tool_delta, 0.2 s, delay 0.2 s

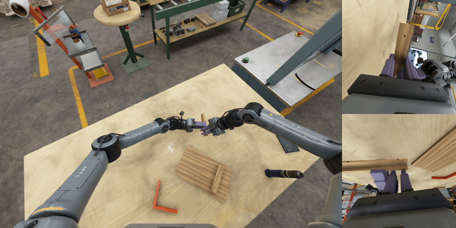R 201 683 210, -54 84 -6, 18 4 -98, 14. L 207 703 258, 97 22 2, 22 -97 1, 28. Base. Head 0 64. Camera 789, 0 90 44, 100 0 0

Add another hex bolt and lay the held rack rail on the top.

R512506455509501517500 L500500500500500500472 B500500500 E501500
